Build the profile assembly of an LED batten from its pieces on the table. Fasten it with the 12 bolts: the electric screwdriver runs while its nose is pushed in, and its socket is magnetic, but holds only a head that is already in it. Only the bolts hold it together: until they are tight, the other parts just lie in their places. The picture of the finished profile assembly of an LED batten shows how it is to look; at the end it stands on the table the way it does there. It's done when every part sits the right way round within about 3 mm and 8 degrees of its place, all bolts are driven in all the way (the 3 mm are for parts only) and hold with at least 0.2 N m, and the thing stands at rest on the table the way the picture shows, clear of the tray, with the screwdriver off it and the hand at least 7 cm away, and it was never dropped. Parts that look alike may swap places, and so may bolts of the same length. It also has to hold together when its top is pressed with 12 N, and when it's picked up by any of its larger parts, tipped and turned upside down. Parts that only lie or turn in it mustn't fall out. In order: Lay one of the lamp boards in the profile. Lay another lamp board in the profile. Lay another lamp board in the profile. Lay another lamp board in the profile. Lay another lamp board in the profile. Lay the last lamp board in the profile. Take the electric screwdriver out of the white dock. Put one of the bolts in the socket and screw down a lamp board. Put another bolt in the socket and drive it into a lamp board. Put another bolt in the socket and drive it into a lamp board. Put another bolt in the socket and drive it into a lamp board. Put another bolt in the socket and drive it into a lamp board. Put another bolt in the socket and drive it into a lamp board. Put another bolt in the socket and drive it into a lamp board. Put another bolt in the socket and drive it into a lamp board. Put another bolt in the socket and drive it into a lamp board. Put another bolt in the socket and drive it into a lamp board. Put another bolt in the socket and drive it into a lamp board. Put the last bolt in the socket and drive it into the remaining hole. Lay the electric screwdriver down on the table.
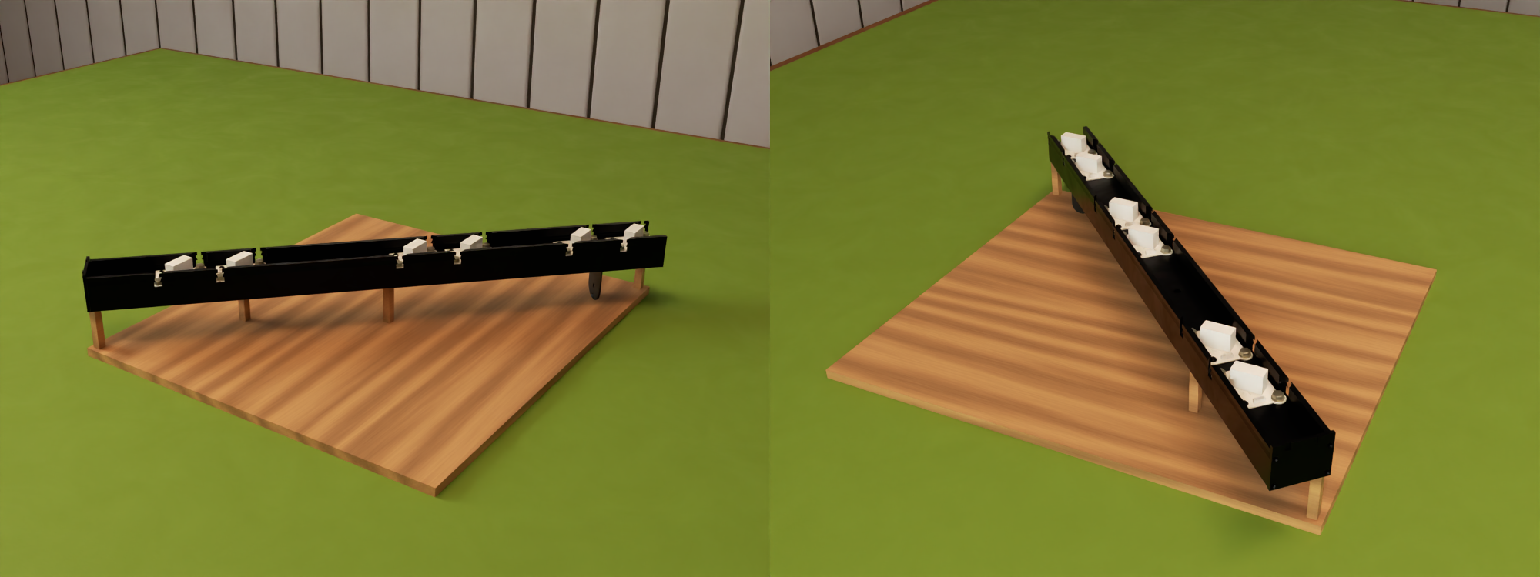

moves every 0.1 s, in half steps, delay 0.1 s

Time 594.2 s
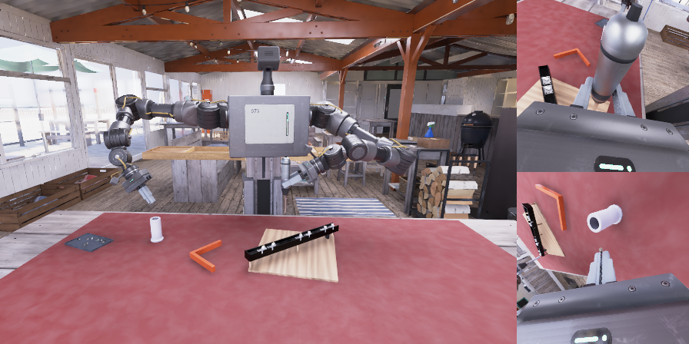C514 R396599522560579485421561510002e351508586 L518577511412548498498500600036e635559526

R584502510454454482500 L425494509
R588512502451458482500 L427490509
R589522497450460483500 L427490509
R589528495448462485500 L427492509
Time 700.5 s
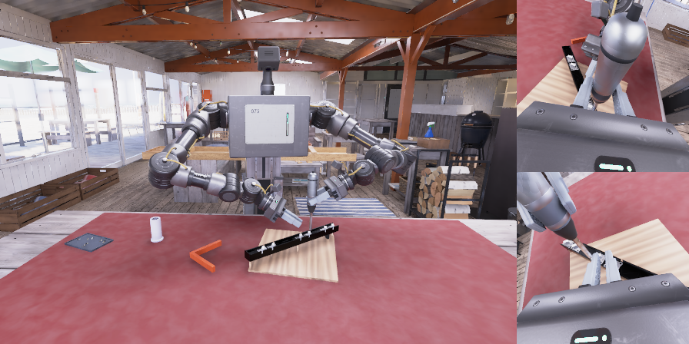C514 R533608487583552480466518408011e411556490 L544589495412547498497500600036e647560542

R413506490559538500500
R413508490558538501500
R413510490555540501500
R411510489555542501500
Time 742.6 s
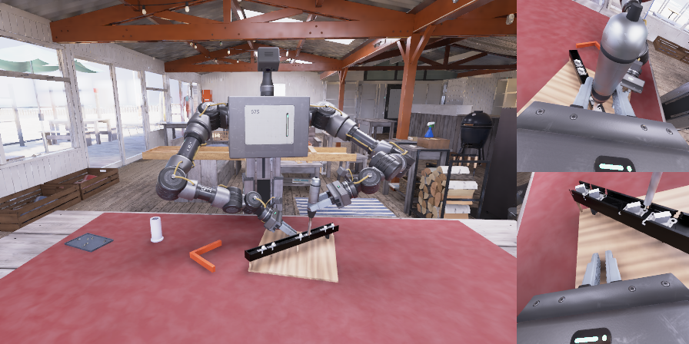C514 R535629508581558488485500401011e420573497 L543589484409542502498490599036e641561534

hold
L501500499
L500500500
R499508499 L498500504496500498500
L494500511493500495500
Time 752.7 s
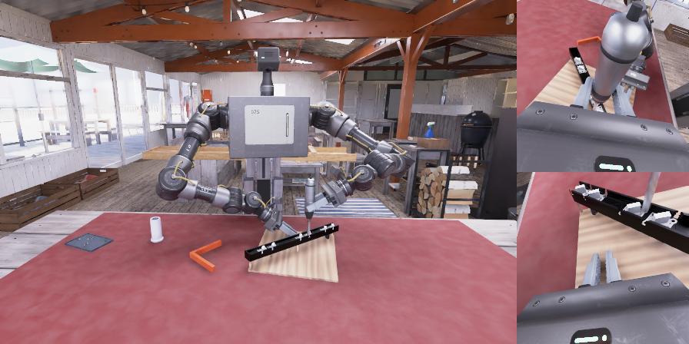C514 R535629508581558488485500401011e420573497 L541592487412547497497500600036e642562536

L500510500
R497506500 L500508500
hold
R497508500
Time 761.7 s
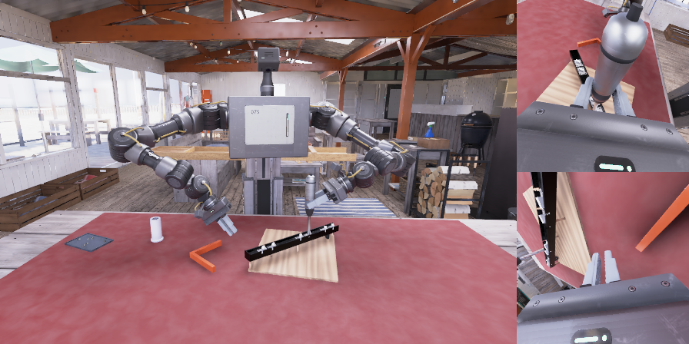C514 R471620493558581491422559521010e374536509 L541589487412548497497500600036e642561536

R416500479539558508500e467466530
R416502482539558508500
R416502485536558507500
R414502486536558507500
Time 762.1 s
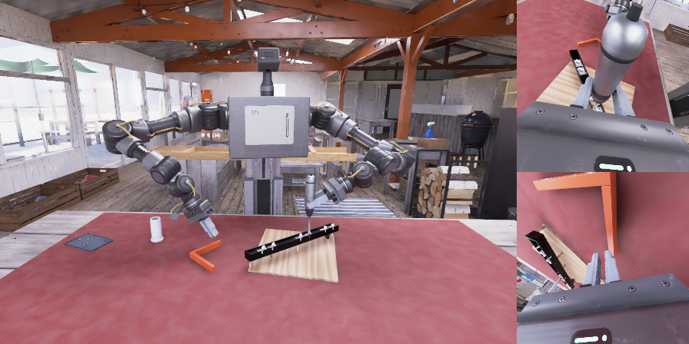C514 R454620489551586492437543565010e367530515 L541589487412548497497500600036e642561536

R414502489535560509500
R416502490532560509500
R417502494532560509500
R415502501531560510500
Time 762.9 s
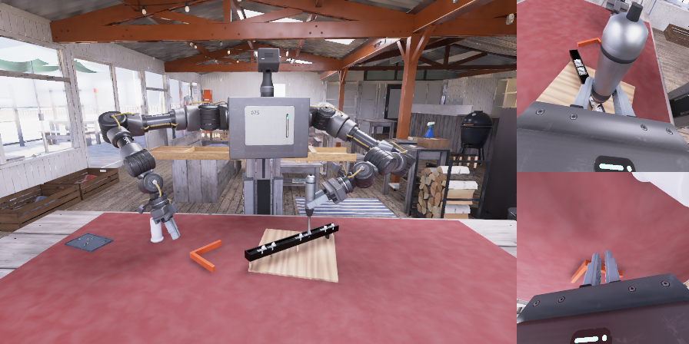C514 R420621488535593495510501599010e358523530 L541589487412548497497500600036e643560536

R413502511525566510500
R415500510522564510506
R415500510521566511500
R412500510519566512500
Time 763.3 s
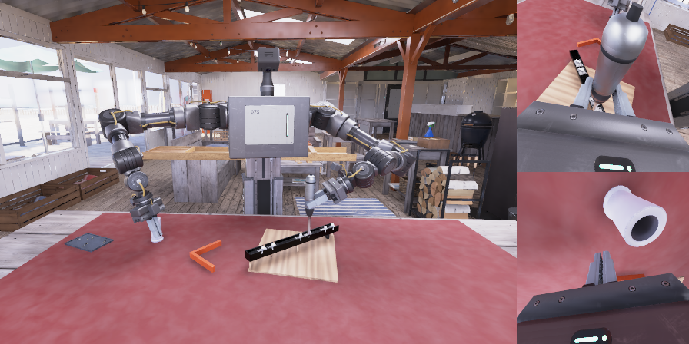C514 R402621490527596496553488584003e355522538 L541589487412548497497500600036e643560536

R413500511518566511500
R413500511515566511500
R415500510515566511500
R412500510514568512500
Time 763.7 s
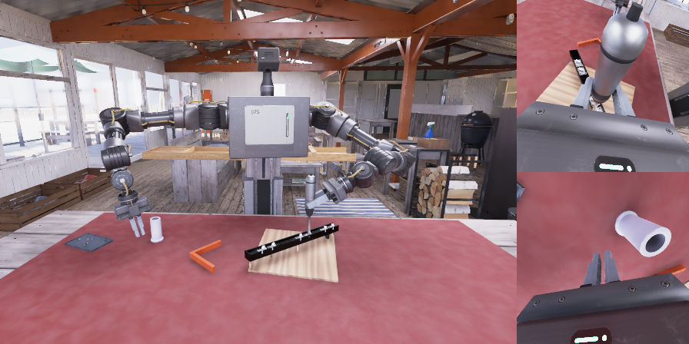C514 R385621492519598497586485550008e353521544 L541589487412548497497500600036e643560536

R412500510511568512500
R412500513511568512500
R412500513509568513497
R412500513508568512500
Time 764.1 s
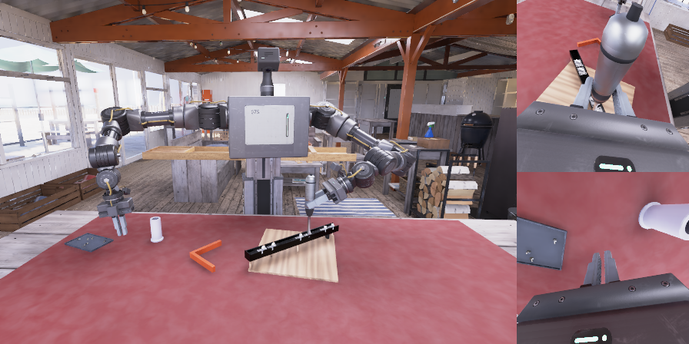C514 R367621494510599499599490504008e352520547 L541589487412548497497500600036e643560536

R417500510505566512500
R429504508505560512509
R444510507504548510500
R467524505501526507500
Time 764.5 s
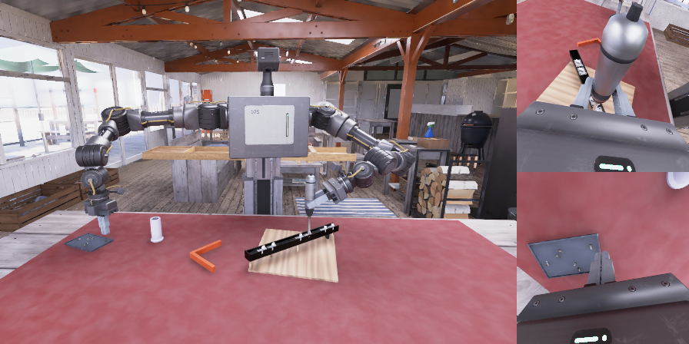C514 R352622496502600500592498460004e352520548 L541589487412548497497500600036e643560536

R484528503
R494520503
hold
hold
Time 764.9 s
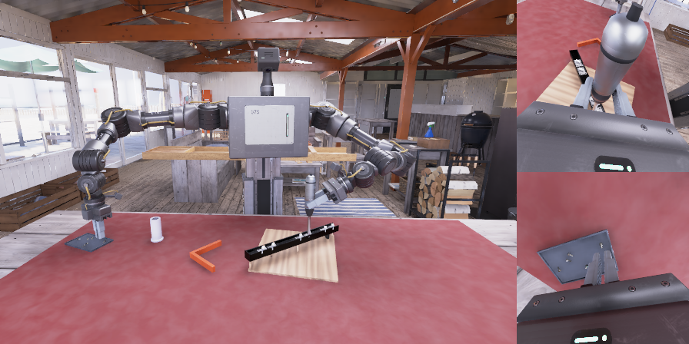C514 R348626497500600500589500454007e352521547 L541589487412548497497500600036e643560536

hold
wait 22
R500502500
R501506501
R501508501
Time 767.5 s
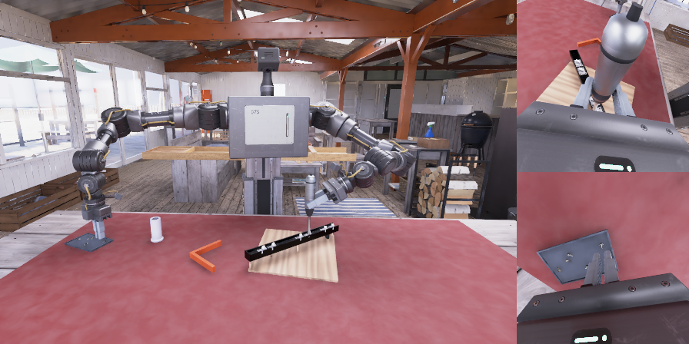C514 R348626497500600500589500454007e352521547 L541589487412548497497500600036e643560536

R501510501
R500510500
R500510500
R500508500
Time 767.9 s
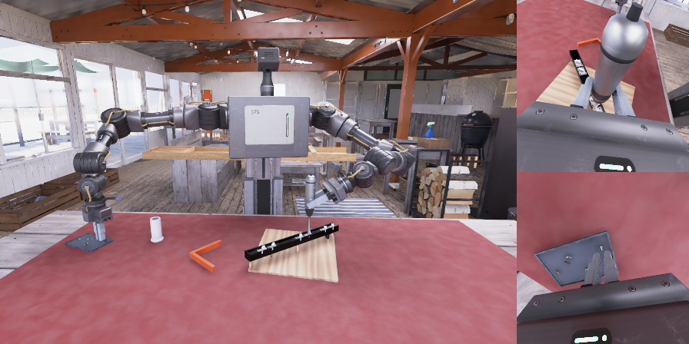C514 R349628497500600500589500454007e352522546 L541589487412548497497500600036e643560536

R501508501
R501508501
R500510500
R500508500
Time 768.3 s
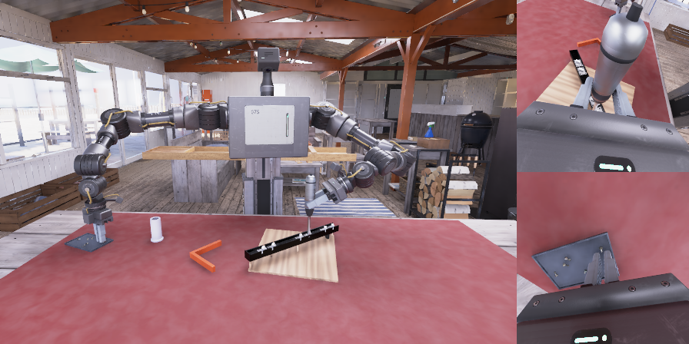C514 R349630497500600500589500454007e353523545 L541589487412548497497500600036e643560536

R500506500
R500504500
R500504500
hold
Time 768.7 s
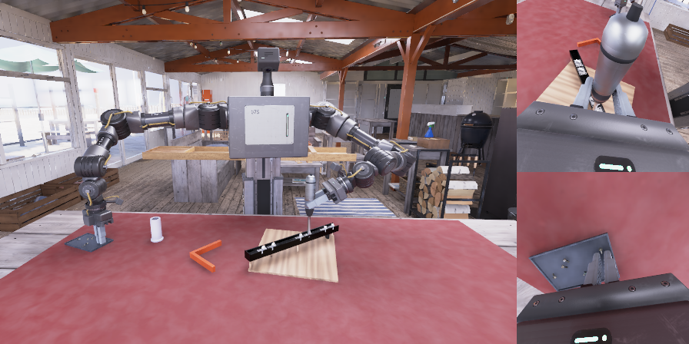C514 R349631497500600500589500454007e353523545 L541589487412548497497500600036e643560536

R500502500
R500504500
hold
R500504500
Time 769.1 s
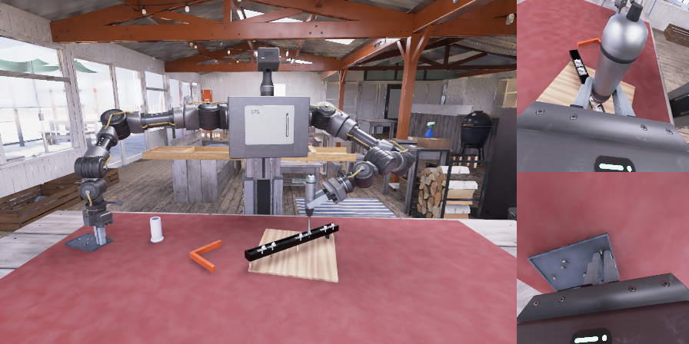C514 R349632497500600500589500454007e353523544 L541589487412548497497500600036e643560536

R500500500
hold
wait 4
R501500501500500500493
hold
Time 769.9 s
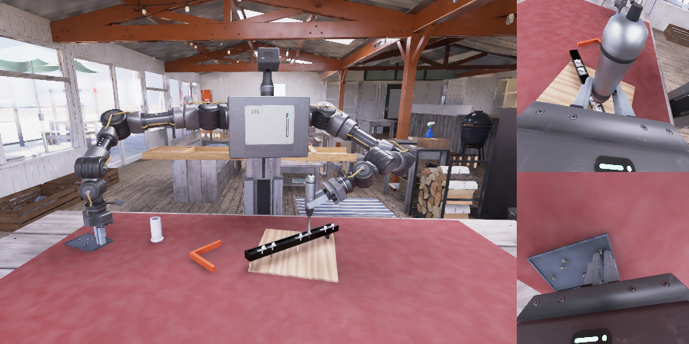C514 R349632497500600500589500454007e353523544 L541589487412548497497500600036e643560536

hold
R499500501
hold
hold
hold
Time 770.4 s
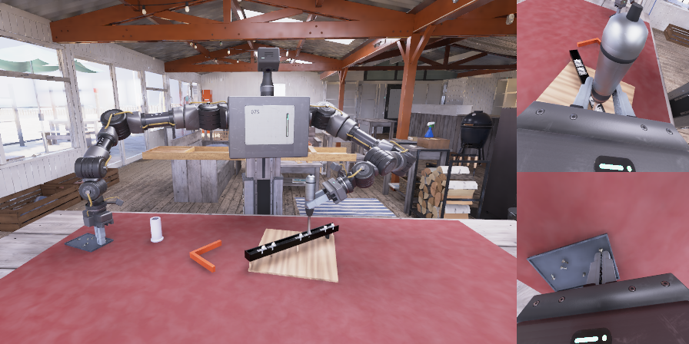C514 R349632497500600500589500454002e353523544 L541589487412548497497500600036e643560536

hold
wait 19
R501498501499498499500 L500496500
R507494505500492497500 L500492500
R515490508499482496500 L500488500
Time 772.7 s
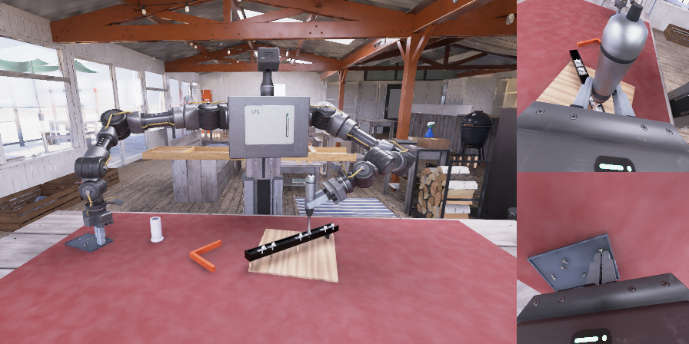C514 R349632497501600500589499455002e353523545 L541589486412548497497500600036e643560535

R522484512498468491500 L501486501
R529478517495456488500 L501482501
R539474522492446485500 L500480503
R544470525491438484500 L497476503
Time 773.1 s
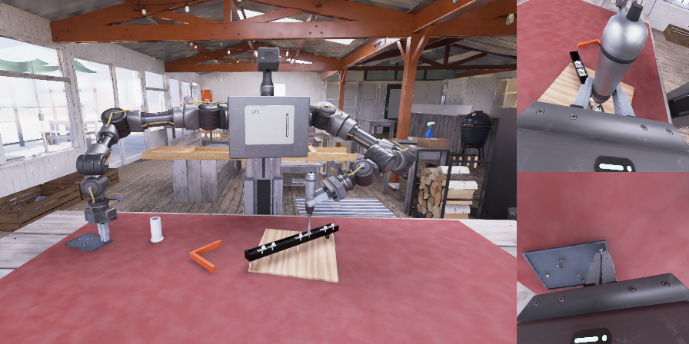C514 R355628500508600498598492483002e351521551 L541585487412548497497500600036e643559535

R547468525488434484500 L493474504
R547466525485434484500 L486474505
R548466526484434485500 L475478509
R547466525482434486500 L468482513
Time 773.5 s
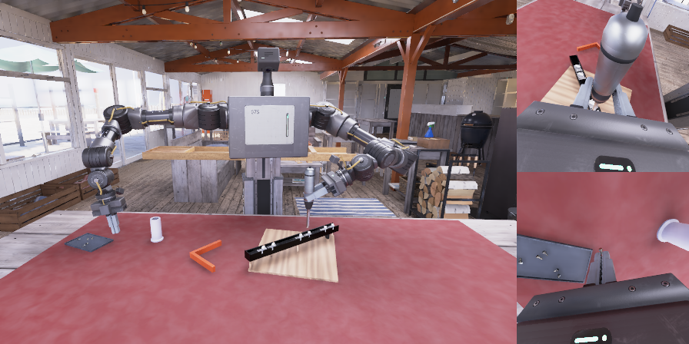C514 R363622505518598495596483523002e350518560 L539581487412548497497500600036e642558533

R547466528481434485500 L461488516
R545466526479436486500 L459494518
R547464528477436486500e499492547 L455494519
R548466526474436486500 L455494519
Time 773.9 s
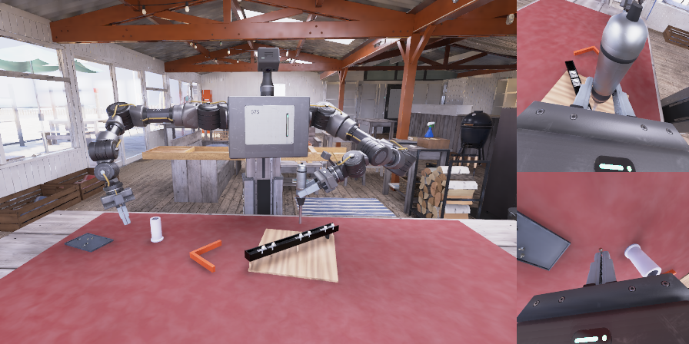C514 R372615510530595493574481565002e350515568 L531580490412548497497500600036e639560530

R547466528472438487500 L455492519
R547466525471438489500 L457492518
R545466526468438489500e502492541 L457494518
R548466526467440487500 L458494519
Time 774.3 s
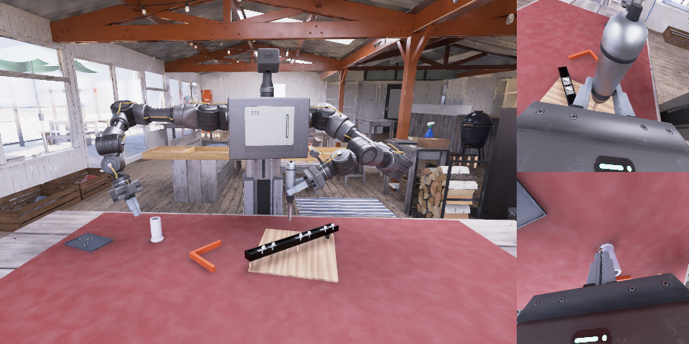C514 R382608515541591490538493592002e350513576 L522579494412548497497500600036e633563526

R548466526465442488500 L457494521
R548470526464442490500 L457494521
R549472521461442490500 L457494518
R549476518459444491500 L458494516
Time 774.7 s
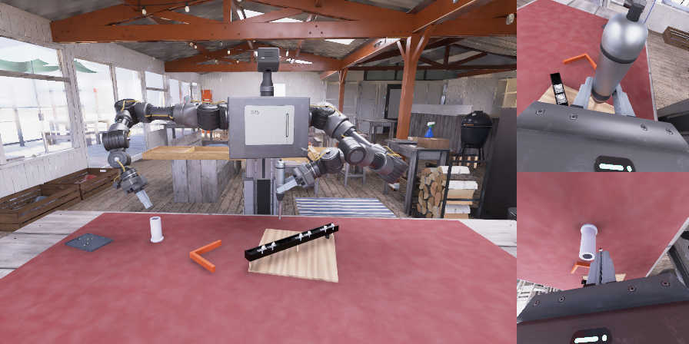C514 R391602520552584488498516599002e351511584 L513578498412548497497500600036e627565522

R549482515458446492500e503502524 L458494516
R550486514455448492500 L457494518
R552490510454448491500 L455494519
R551494508454450491500 L457496518
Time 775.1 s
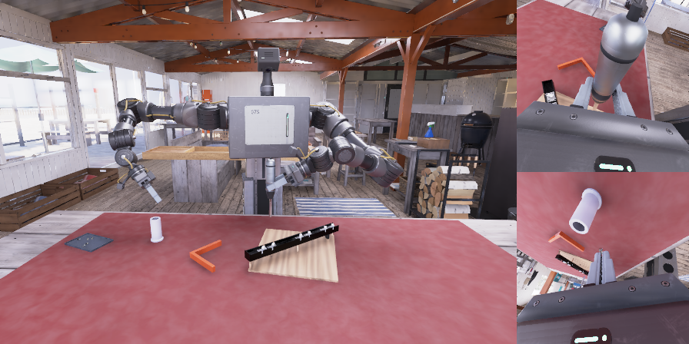C514 R401598523562577485465544582002e351511587 L504577501412548497497500600036e619567518

R554500505451450493500 L458494516
R554504503448452493500 L458494516
R555508501448454493500 L458492519
R555512498448456493500e497520479 L457492521
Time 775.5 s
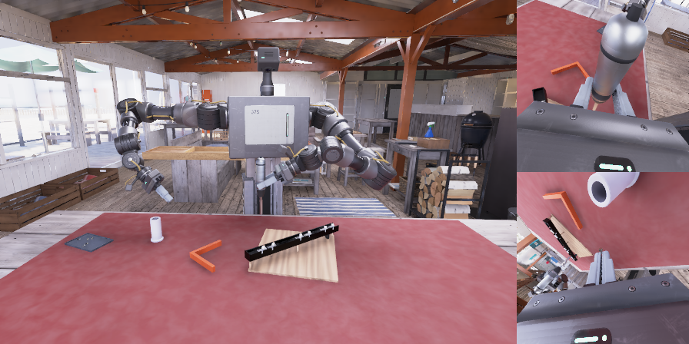C514 R412599523571568483445569547002e351512585 L496577505412548497497500600036e611569514

R557516497446458495500 L455492519e454502479
R558520496444458494500e493524463 L455494516
R557518494442460496500 L458492516e455500489
R557522494441462494500e495516435 L459498521
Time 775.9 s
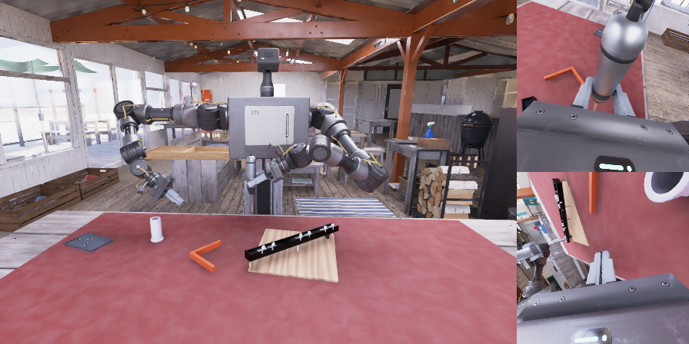C514 R423602523579559481440580501002e350517577 L487575508412548497497500600036e602570510

R557516494439464496500e498508418 L458492519
R555520496439468496500 L457496518
R555520496439470496500 L457492518
R557522497438470497500 L457496521
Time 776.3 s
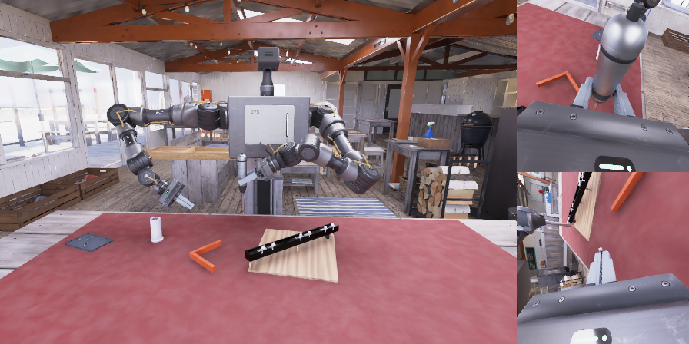C514 R435606521585548479448572454002e350520561 L478575512412548497497500600036e592570508

R558520496435470497500e513548428 L459494518
R555518496435474497500 L462494515
R555518496435476497500e518560451 L465494515500502500500
R557516497435478497500 L468498513
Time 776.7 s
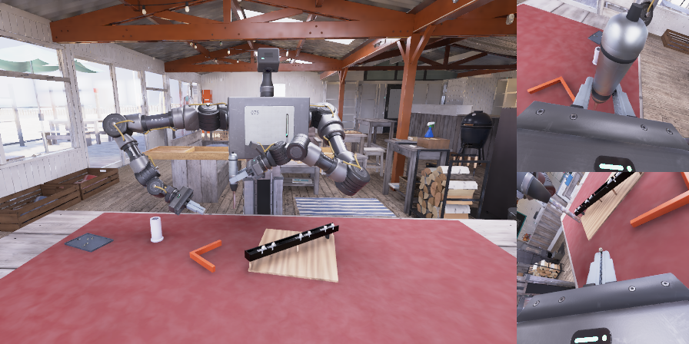C514 R446610520591536478462545419002e353530548 L470574515412548497497500600036e583571506

R558518499435480497500 L477506510
R560516492439482498500 L485514508
R563510489458488498500 L493516504
R564508488476494500500 L499518501
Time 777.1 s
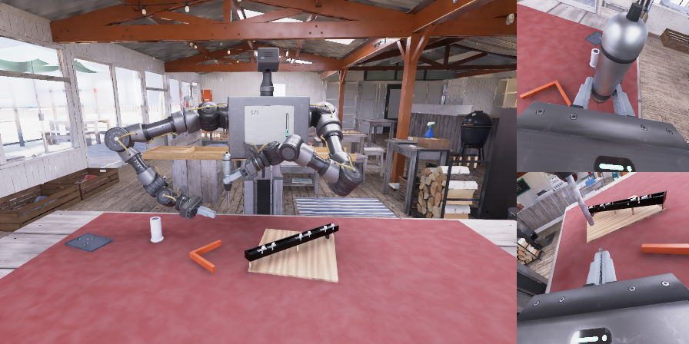C514 R458614519594525478475507403002e358543539 L465576517412548498498500600036e579573507

R556504490 L501514501
R540500493497500500500 L501508501
R521498497 L501504501
hold
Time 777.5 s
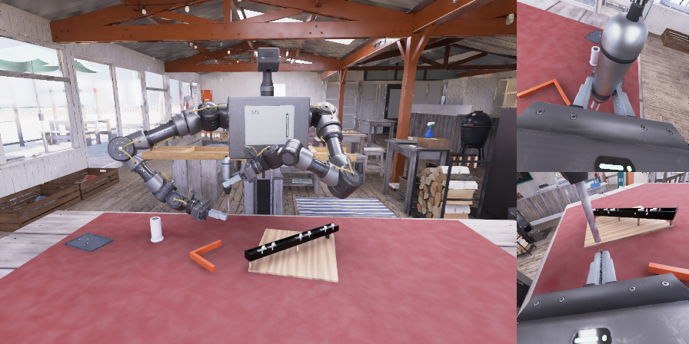C514 R468614517595523477477500403002e362549535 L465579517412548498498500600036e580575509

hold
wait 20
R500498500500500500509
R500496500
R503494500
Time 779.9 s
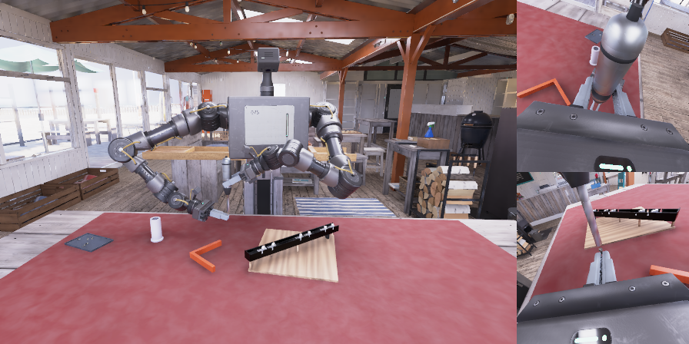C514 R468614517595523477477500403002e362548535 L465579517412548498498500600036e580575509

R503494500
R503492500500500500509
hold
R501494501500500500509
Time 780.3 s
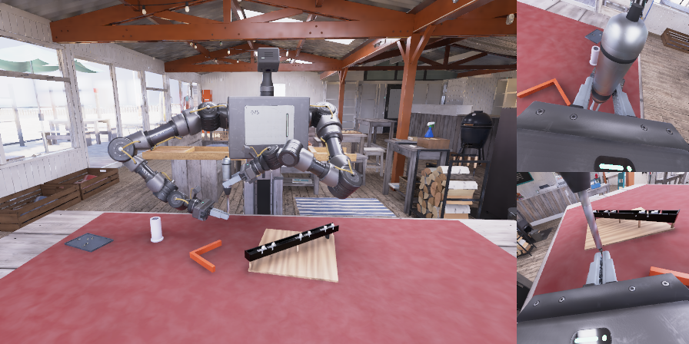C514 R468613517595523477477500403002e361548535 L465579517412548498498500600036e580575509

R501494501
R500494500
hold
R500494500
